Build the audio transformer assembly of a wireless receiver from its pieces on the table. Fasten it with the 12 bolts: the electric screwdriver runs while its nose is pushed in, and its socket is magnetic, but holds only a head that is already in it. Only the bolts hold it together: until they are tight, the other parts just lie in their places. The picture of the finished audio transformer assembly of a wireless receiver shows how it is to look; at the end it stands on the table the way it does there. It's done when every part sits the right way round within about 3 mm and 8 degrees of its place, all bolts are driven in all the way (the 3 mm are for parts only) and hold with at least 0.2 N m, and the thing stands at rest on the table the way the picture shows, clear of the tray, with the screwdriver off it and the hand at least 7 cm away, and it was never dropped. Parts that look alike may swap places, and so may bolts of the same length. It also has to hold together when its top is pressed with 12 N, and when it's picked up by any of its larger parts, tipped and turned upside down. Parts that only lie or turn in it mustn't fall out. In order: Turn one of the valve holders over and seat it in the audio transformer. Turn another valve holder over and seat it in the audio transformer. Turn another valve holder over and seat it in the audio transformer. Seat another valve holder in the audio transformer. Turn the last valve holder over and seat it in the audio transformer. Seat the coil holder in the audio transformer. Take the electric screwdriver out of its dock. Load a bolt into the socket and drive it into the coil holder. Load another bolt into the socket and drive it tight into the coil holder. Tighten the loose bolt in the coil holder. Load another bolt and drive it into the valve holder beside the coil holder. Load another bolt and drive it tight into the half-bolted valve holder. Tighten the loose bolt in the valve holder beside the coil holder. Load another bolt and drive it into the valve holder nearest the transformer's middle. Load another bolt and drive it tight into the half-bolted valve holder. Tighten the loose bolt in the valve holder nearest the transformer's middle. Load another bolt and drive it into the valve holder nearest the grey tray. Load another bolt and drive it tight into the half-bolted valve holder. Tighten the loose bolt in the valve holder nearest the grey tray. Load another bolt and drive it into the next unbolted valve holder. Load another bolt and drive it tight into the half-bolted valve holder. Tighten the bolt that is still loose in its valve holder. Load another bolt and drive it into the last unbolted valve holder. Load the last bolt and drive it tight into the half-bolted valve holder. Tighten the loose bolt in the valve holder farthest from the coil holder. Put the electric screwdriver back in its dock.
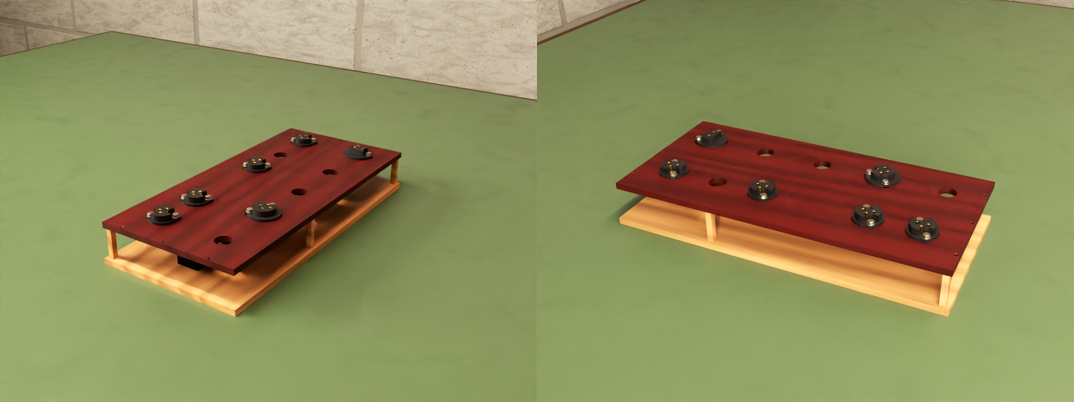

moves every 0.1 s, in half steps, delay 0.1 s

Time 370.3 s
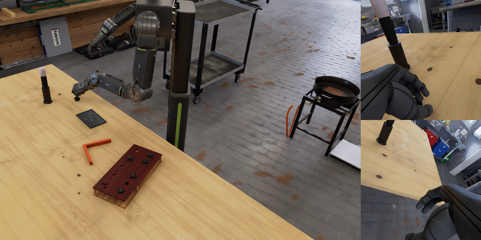C535 R386722733500600500404500471042t512512604i520567605m505567605r492534555l482533550e459650788 L376748659483587546597508521012t513475604i520450605m505450605r492466552l482467548e467705599

Lt499512500i500484500m500485500l501501502
Lt500511500m500487500r500500502
Ll500500501
Li500497500l500500501
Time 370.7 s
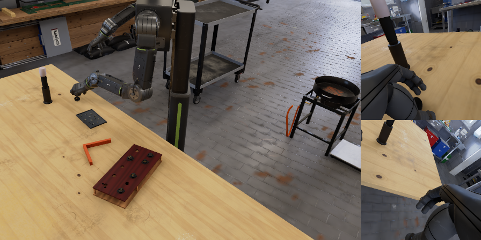C535 R386722733500600500404500471042t512512604i520567605m505567605r492534555l482533550e459650788 L376748659483587546597508521038t512486604i520435605m506435605r492466555l482468549e467705599

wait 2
L506498495
L512496489
L518492486
L522490486
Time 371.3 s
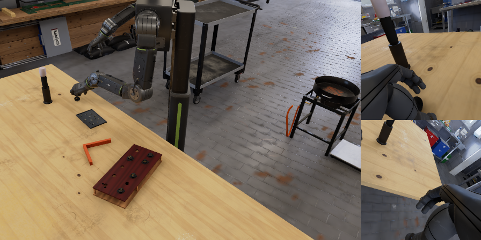C535 R386722733500600500404500471042t512512604i520567605m505567605r492534555l482533550e459650788 L377748659483587546597508521042t513488604i520434605m506433605r492466555l482467550e467705598

L518490491
L511494495
hold
hold
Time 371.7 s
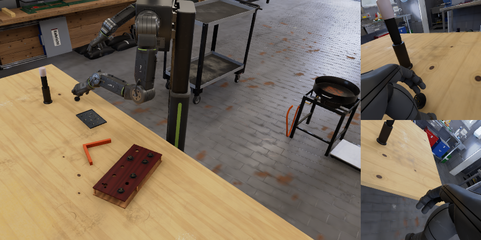C535 R386722733500600500404500471042t512512604i520567605m505567605r492534555l482533550e459650788 L379747657483587546597508521042t513488604i520434605m506433605r492466555l482467550e470704596

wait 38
L498500496500496500500
L489504492500488500500
L480510488500480500500e495504521
L474514484500472500500e488502524
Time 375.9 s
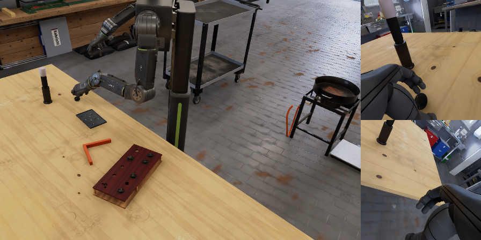C535 R386722733500600500404500471042t512512604i520567605m505567605r492534555l482533550e459650788 L378747656482587546597508525042t513488604i520434605m506433605r492466555l482467550e470705597

L473516482501472502500e483502520
L482520487501478502500e486500512
L491522491
L497522495
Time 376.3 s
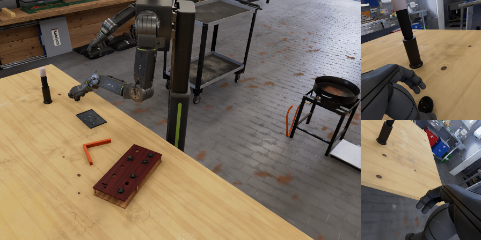C535 R386722733500600500404500471042t512512604i520567605m505567605r492534555l482533550e459650788 L374751654475587543592508538042t513488604i520434605m506433605r492466555l482467550e468705600

L499520498
L500514500
L500508500
hold
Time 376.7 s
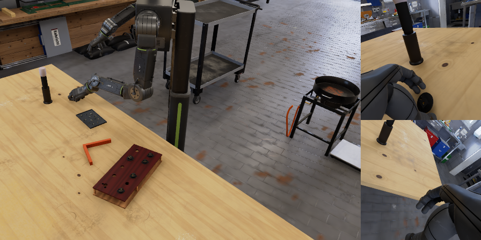C535 R386722733500600500404500471042t512512604i520567605m505567605r492534555l482533550e459650788 L373754654474587542592508539042t513488604i520434605m506433605r492466555l482467550e467705601

hold
Lt500497500i500502500m500501500
Lt500494500i500505500m500505500
L502500499i500505500
Lt500495500i500505500m500505500
Lt500496500i500505500m500505500
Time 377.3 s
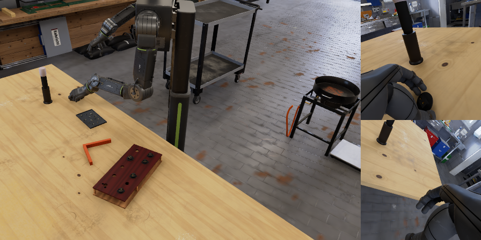C535 R386722733500600500404500471042t512512604i520567605m505567605r492534555l482533550e459650788 L373754654474587542592508539033t513483604i520438605m506438605r492466555l482467550e467705602

Lt500496500i500505500m500505500
Lt499496500i500505500m500505500
Lt499501500i500503500m500499500
Lt500495499m500502499l500500499
